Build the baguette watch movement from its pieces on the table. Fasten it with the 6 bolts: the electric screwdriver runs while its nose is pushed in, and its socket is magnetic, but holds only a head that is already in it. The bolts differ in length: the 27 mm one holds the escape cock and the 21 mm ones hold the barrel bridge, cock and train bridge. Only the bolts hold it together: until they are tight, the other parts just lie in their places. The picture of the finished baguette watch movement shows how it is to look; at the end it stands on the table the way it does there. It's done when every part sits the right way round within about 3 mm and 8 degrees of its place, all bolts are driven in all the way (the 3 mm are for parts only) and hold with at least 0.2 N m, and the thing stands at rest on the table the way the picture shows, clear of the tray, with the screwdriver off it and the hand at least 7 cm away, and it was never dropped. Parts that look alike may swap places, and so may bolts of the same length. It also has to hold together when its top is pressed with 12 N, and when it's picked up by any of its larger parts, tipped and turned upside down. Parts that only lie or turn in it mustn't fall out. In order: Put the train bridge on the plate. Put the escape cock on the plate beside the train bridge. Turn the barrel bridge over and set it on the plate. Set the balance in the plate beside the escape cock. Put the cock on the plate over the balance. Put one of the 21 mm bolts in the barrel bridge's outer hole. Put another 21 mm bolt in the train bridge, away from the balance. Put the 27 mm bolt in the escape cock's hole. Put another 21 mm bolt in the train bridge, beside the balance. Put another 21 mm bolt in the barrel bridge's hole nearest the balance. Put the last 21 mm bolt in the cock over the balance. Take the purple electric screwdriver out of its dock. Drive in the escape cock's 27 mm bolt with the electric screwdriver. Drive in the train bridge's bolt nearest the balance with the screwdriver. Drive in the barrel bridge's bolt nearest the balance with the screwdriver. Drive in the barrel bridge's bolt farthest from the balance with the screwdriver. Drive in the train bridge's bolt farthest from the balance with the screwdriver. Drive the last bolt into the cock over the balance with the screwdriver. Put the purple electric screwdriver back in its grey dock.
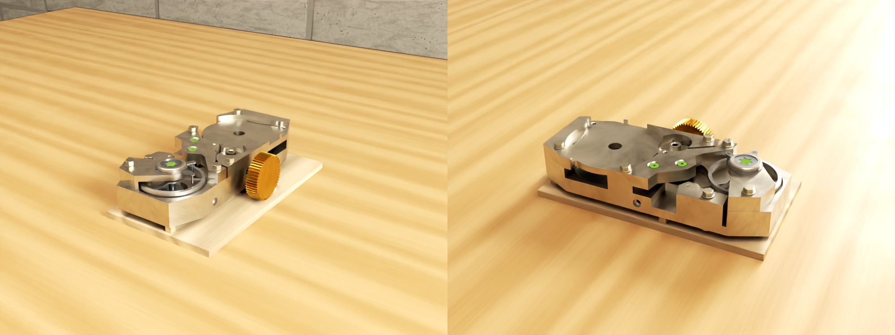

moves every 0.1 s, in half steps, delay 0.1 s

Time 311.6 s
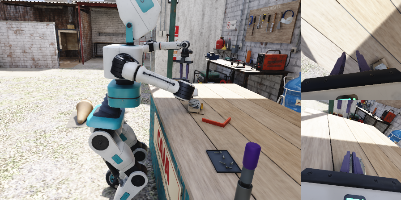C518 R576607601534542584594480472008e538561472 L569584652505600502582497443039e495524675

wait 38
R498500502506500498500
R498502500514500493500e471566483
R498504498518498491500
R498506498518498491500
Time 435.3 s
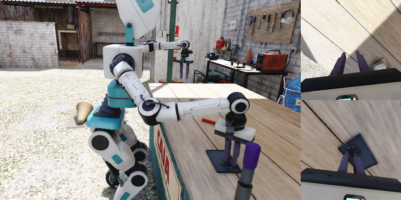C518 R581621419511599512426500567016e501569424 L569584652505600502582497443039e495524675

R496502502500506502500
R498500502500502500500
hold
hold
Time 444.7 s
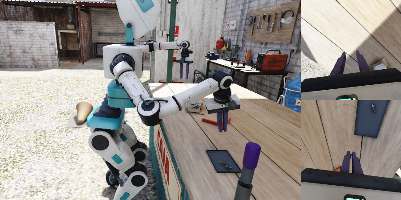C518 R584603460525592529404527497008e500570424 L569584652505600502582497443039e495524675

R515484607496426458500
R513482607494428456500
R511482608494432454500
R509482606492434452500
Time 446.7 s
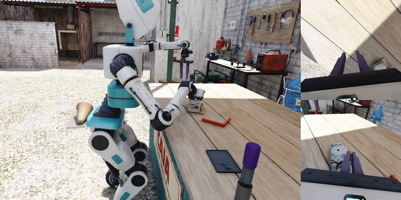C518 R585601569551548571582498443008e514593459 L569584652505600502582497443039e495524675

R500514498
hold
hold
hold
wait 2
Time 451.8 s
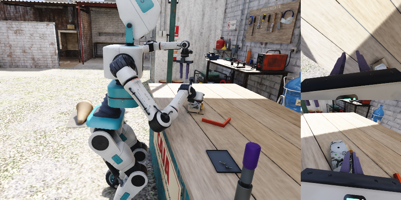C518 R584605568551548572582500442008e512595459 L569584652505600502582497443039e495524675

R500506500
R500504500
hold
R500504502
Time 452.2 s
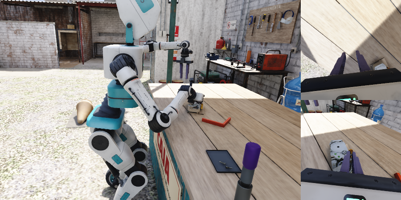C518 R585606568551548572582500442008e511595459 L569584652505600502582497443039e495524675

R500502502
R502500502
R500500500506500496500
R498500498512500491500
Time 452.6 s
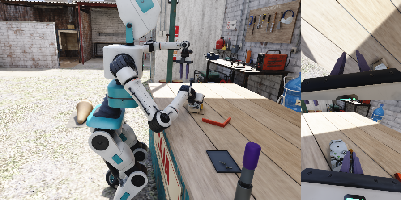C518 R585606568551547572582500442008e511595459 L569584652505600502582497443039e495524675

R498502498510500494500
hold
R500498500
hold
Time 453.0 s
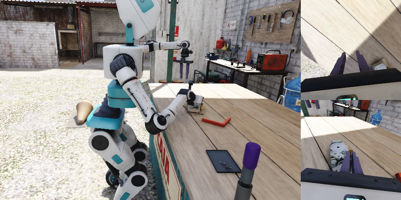C518 R584607568553542574582500442008e508597457 L569584652505600502582497443039e495524675

hold
R500500500
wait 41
R500500500502500498500
R498502498508500496500
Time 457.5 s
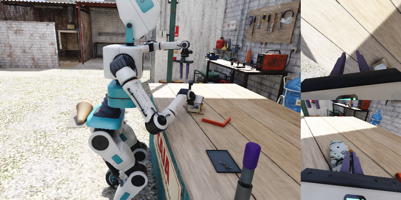C518 R584606568553541574582500442008e508597457 L569584652505600502582497443039e495524675

R498504496512500491500
R498504496514500491500
R500504496512500491500
R500504498508500496500
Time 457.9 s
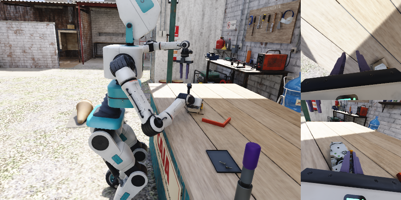C518 R584607567555532577582500442008e504599456 L569584652505600502582497443039e495524675

R500504500
hold
R500500500
hold
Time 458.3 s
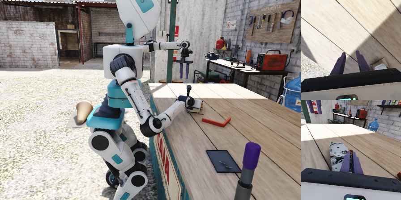C518 R584608567555529578582500442008e502599455 L569584652505600502582497443039e495524675

hold
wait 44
R500500500500500498500
hold
R500500500500500498514
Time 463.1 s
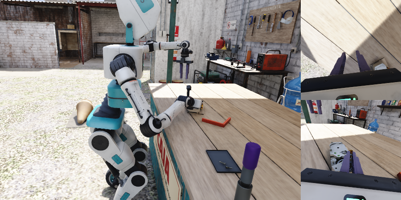C518 R584608567555529578582500442008e502599455 L569584652505600502582497443039e495524675

R500500500500500498508
hold
hold
hold
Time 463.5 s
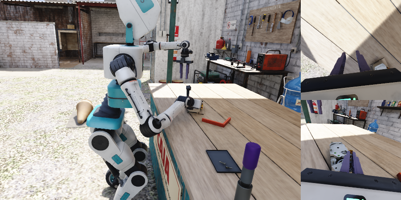C518 R584608567556528578582499442016e502600455 L569584652505600502582497443039e495524675

hold
hold
hold
hold
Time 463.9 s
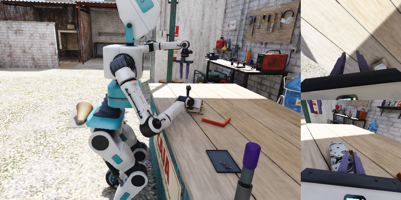C518 R584608567556528578582499442016e502600455 L569584652505600502582497443039e495524675

hold
hold
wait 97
R498490498
R496474494
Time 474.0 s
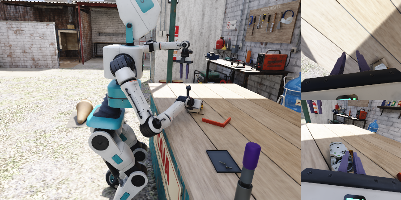C518 R584607567556529578582499442016e502600455 L569584652505600502582497443039e495524675

R493464474500502502500
R489462442500502506500
R490468418501504514500e490456426
R493476408501506522500
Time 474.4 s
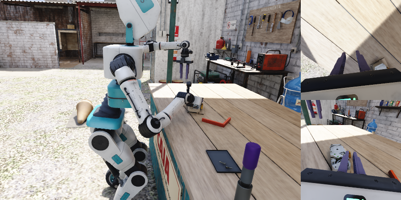C518 R582600558556530577581502441016e501597449 L569584652505600502582497443039e495524675

R495486402504510534500
R495492398504516544500
R497494396504520550500
R497494398505524556500e491442448
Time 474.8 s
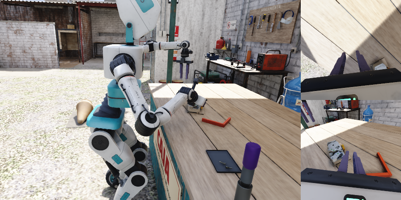C518 R581597536553544573571524434016e497586433 L569584652505600502582497443039e495524675

R497498398503528558500
R497502396503532556500
R497502396501536554500
R497504398499538552500
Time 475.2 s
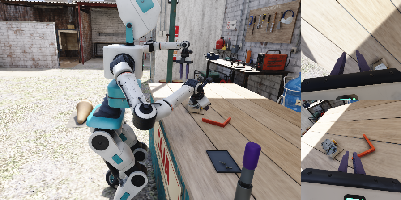C518 R580597514546563563539550422016e495574423 L569584652505600502582497443039e495524675

R497506400499540552500
R497504398498540550500
R497504398496542546500
R495506398492546544500
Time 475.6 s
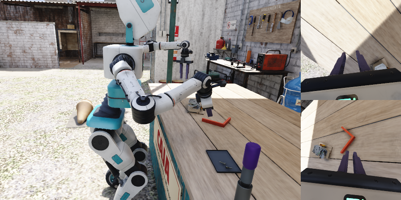C518 R579598491536579550493556417016e494566419 L569584652505600502582497443039e495524675

R495508398490548543500
R497508398490548539500
R497510398490550537500
R495514400488552535500
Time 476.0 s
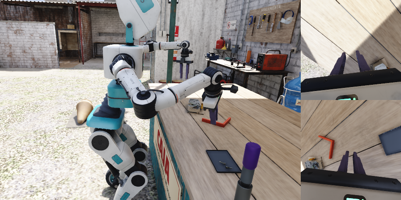C518 R578599469524591534448542425016e495560418 L569584652505600502582497443039e495524675

R493516402484552533500
R495516402482552531500
R497516402481552527500
R497520402481550523500
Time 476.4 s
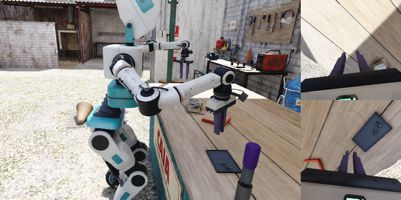C518 R577602447511598516415518450016e499558418 L569584652505600502582497443039e495524675

R497524402483544517500
R497528400485536513500
R495536406486524509500
R496544422490514504500
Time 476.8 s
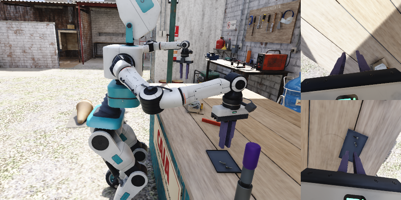C518 R576608425501600503403502478016e502556420 L569584652505600502582497443039e495524675

R497546448494508502500
R501540476
R502530496
hold
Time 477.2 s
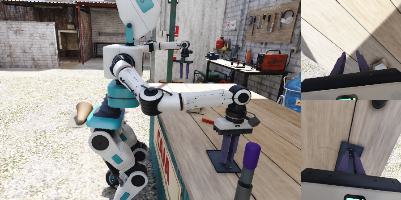C518 R575617416499600500402499483016e501558420 L569584652505600502582497443039e495524675

R502502500
hold
R500500500
hold
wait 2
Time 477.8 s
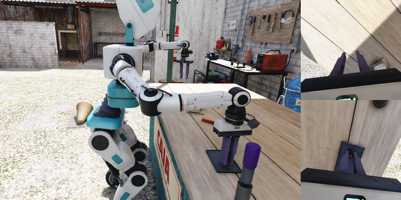C518 R575618416499600500402499482016e501558420 L569584652505600502582497443039e495524675

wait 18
R500500500500500500505
R500506500
R500514502
R500516500
R500514500500500500497
R500510500
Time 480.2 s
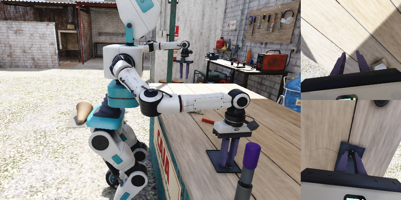C518 R576620416499600500402499482021e501559420 L569584652505600502582497443039e495524675

R500506500
R500504500
R500502500500500500482
hold
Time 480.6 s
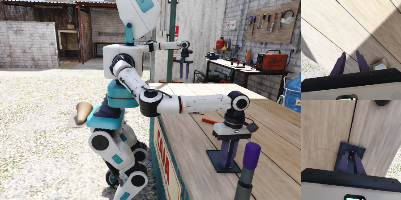C518 R575622416500600500402500482018e501559420 L569584652505600502582497443039e495524675

hold
hold
hold
hold
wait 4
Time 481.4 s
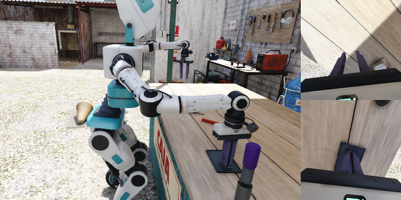C518 R576622416500600500402499482007e501559420 L569584652505600502582497443039e495524675

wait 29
R500488500
R500468502
R503448524502496498500
R505440554504492500500
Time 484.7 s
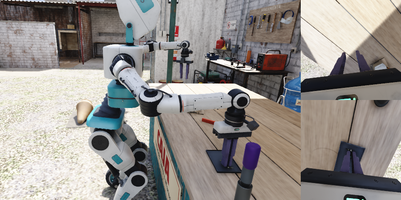C518 R576618416500600500402500482007e501558420 L569584652505600502582497443039e495524675

R508448580508484500500
R511466594514474499500
R515478601520464499500
R519482603524454495500
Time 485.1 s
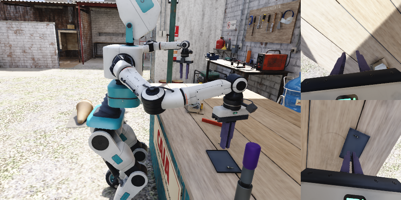C518 R577608432500600505405502470007e504557421 L569584652505600502582497443039e495524675

R521484607528446491500
R520486611529444489500
R518490613529444485500
R516490613529446481500
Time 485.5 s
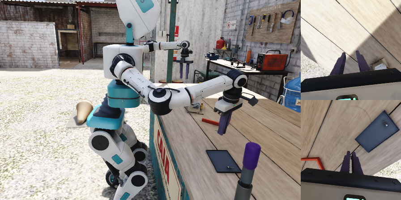C518 R582604456500597525423516438007e510560426 L569584652505600502582497443039e495524675

R514486611529448479500
R511484610529448477500
R509484610529450473500
R509486610529452471500
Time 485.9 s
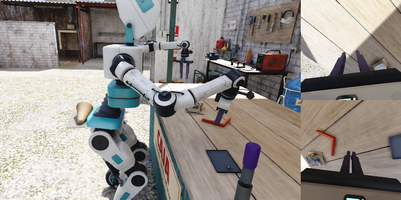C518 R585601480500589545458541419007e515564432 L569584652505600502582497443039e495524675

R509484610528452469500
R508482612528452465500
R506482612530454460500
R502482612532458458500e508540540
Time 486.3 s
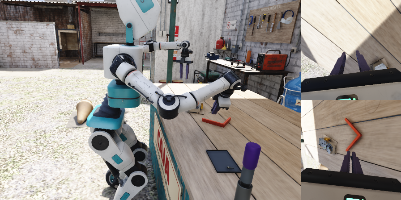C518 R587598505500578563501563422007e519569439 L569584652505600502582497443039e495524675

R501484610530460454500
R499488610530462452500
R497490606530464450500
R495492604529466448500
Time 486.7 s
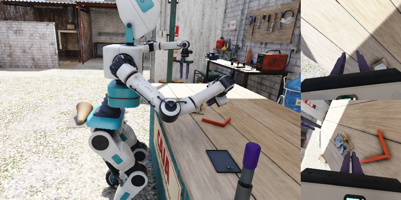C518 R587594530501561579546570446007e521578448 L569584652505600502582497443039e495524675

R495494604529470448500
R497498602526476453500
R497504602522482461500
R497510602516488469500e499530568
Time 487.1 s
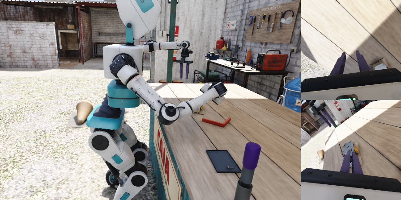C518 R586593553501542591580555474007e521586459 L569584652505600502582497443039e495524675

R498524588509494480500
R501536568505498490500
R504540538502500496500
R503534514
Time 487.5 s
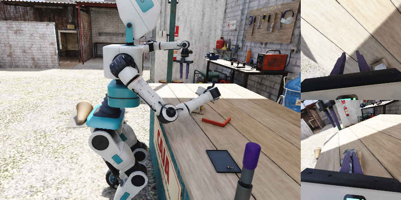C518 R585598572501534594589542484007e521591472 L569584652505600502582497443039e495524675

R500520502
hold
R500502498
hold
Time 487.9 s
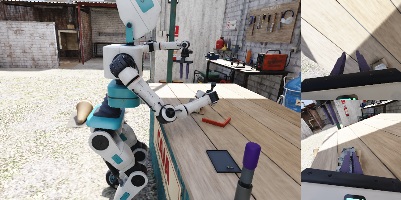C518 R586603574501534594589542484007e520592474 L569584652505600502582497443039e495524675

hold
R500500500
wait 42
R502504498
R502508494502500502500
R500510496
R500508498
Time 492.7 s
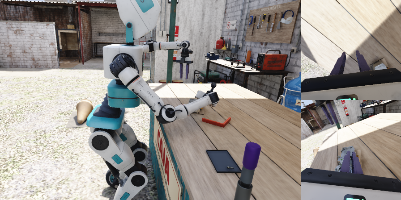C518 R586604573501533594589542484007e520592474 L569584652505600502582497443039e495524675

R500506500
R500504502
R500504502
R500506502
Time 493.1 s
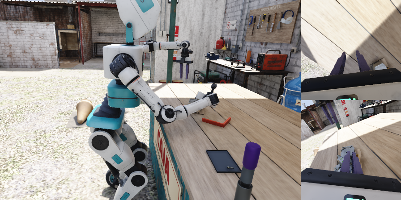C518 R586605573501533594589543484007e519593474 L569584652505600502582497443039e495524675

R500506504
hold
R500506500506500500500
R502502496514500499500
hold
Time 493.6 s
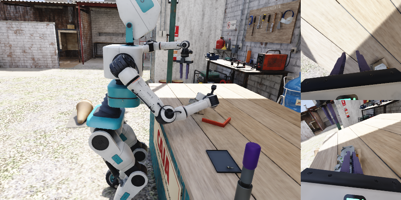C518 R586605573501530596589543486007e519593475 L569584652505600502582497443039e495524675

hold
hold
hold
hold
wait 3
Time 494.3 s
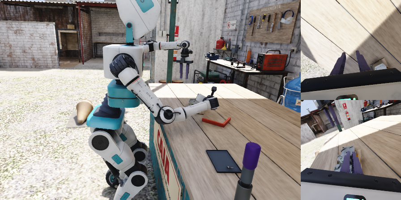C518 R586606573501527596589544487007e518594475 L569584652505600502582497443039e495524675

hold
hold
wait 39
R502500500504502502500
R502500498512502503500
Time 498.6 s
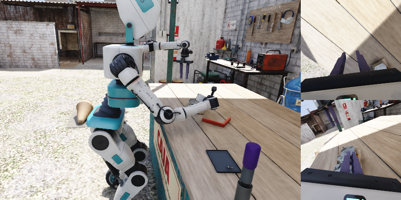C518 R586605573501527596589544487007e518594475 L569584652505600502582497443039e495524675

R502500496516500503500
R502500496516500501500
R502500496514502501515
R502500498508502500509
